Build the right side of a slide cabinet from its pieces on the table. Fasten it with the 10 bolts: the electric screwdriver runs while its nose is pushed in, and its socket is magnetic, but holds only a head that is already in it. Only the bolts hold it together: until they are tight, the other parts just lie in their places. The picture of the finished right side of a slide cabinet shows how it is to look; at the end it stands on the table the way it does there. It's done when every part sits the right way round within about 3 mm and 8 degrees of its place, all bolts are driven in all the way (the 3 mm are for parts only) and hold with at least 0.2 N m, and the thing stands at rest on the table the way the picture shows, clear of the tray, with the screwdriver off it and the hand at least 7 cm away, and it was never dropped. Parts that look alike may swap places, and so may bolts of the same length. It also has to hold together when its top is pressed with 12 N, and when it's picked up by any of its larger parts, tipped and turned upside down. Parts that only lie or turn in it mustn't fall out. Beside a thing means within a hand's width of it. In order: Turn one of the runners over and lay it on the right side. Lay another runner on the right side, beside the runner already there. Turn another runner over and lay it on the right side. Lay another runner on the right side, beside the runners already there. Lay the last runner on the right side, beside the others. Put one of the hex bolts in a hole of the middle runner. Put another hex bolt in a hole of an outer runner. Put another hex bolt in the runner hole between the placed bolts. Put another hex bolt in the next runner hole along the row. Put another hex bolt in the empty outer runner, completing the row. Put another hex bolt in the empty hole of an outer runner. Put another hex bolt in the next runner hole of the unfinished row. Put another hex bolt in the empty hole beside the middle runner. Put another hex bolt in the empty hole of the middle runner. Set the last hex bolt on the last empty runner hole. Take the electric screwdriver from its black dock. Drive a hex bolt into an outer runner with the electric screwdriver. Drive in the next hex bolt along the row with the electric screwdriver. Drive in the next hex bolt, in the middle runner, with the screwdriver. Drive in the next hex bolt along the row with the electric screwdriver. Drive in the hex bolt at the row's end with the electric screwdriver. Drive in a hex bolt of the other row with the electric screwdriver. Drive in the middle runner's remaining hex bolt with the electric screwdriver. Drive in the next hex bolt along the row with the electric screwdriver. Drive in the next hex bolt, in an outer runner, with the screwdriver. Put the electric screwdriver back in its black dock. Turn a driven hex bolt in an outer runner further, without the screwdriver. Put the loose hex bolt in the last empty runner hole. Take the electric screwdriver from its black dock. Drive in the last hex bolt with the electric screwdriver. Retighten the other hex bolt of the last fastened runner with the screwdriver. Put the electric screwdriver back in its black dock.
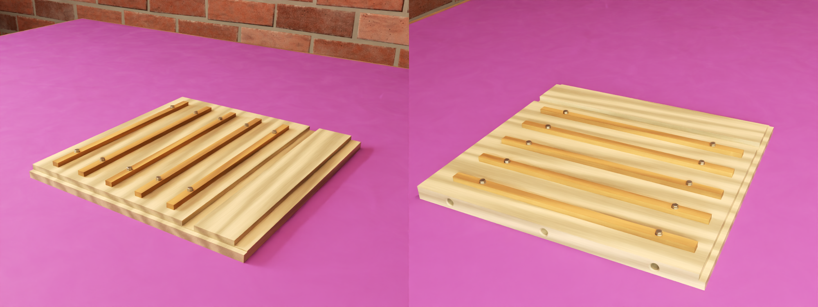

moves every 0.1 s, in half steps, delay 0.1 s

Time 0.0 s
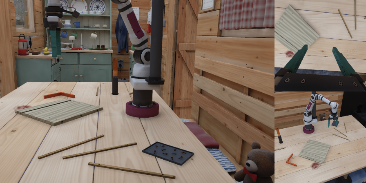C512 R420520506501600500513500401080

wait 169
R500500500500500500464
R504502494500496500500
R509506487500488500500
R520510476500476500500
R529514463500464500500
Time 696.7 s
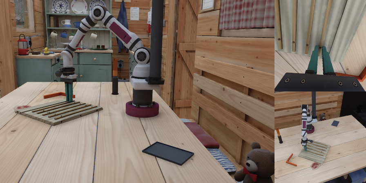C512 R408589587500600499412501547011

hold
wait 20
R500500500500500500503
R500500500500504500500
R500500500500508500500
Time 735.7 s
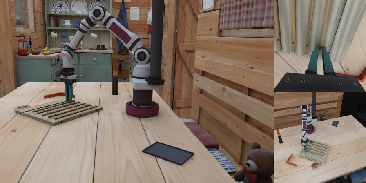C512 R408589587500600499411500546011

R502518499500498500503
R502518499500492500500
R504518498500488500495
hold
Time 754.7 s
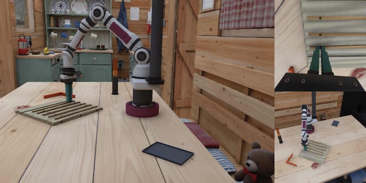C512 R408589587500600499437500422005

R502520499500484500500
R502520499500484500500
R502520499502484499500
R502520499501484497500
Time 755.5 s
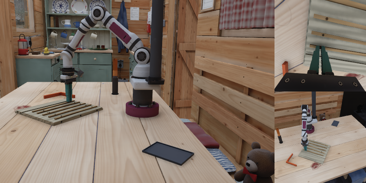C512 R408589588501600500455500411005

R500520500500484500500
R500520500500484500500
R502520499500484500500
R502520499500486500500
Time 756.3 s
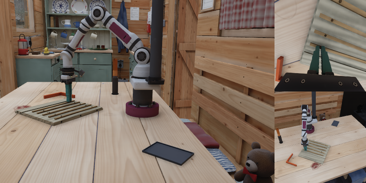C512 R408589588501600500469500405005

hold
R502524499
R502526499
R504522498
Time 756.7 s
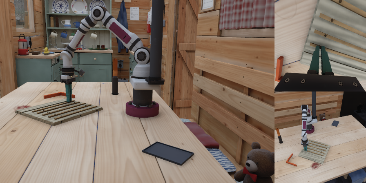C512 R408589588501600500469500405005

R504518498500500500514
R504518498500500500505
hold
hold
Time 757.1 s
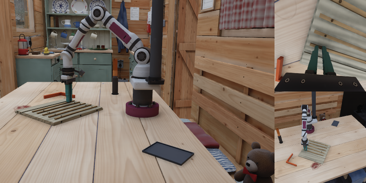C512 R408589588501600500469500405013

hold
hold
hold
hold
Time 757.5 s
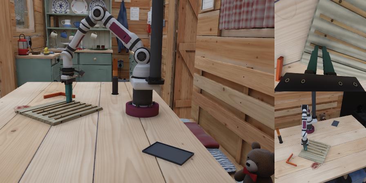C512 R408589588501600500469500405013

hold
hold
hold
hold
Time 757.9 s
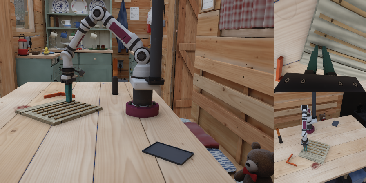C512 R408589588501600500469500405013

hold
hold
hold
hold
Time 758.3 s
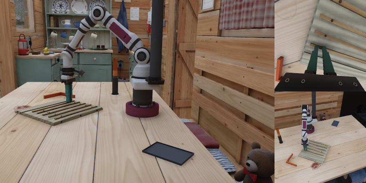C512 R408589588501600500469500405013

hold
hold
hold
hold
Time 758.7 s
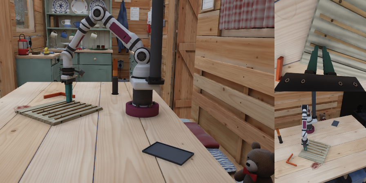C512 R408589588501600500469500405013

hold
hold
hold
hold
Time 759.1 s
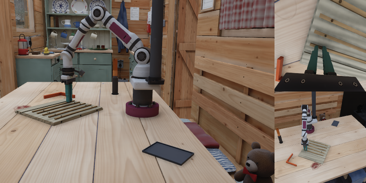C512 R408589588501600500469500405013

hold
hold
hold
hold
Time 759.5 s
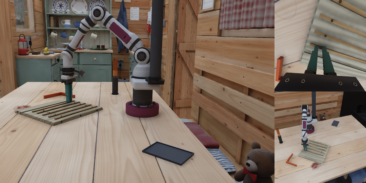C512 R408589588501600500469500405013

hold
hold
hold
hold
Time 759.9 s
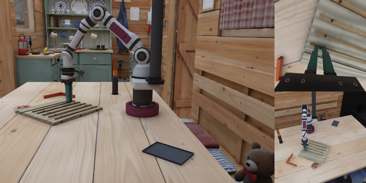C512 R408589588501600500469500405013

hold
hold
hold
hold
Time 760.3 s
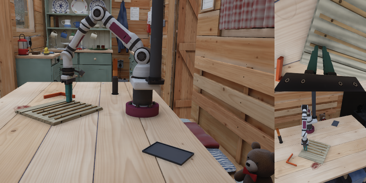C512 R408589588501600500469500405013

hold
hold
hold
hold
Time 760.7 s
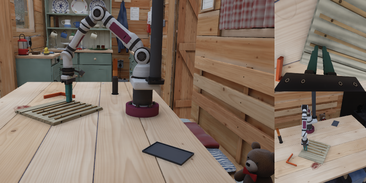C512 R408589588501600500469500405013

hold
hold
hold
hold
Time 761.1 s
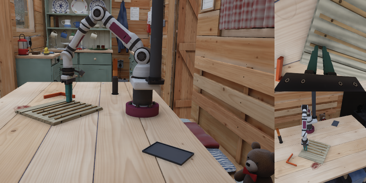C512 R408589588501600500469500405013

hold
hold
hold
hold
